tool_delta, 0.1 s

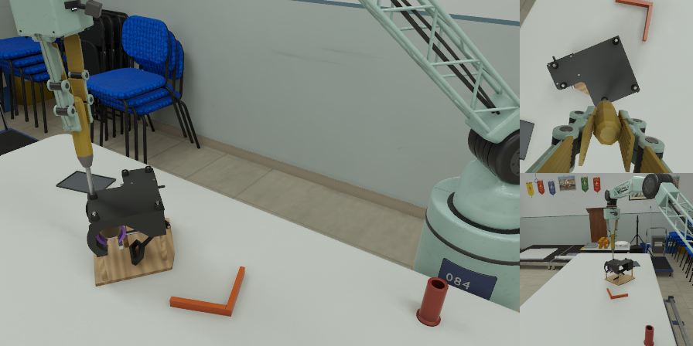R -361 336 813, 2 100 -2, -17 -2 -98, 32. Base. Camera 1461, 1 49 87, 100 -2 0

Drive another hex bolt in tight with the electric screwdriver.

R500500504499500501468 B500500500
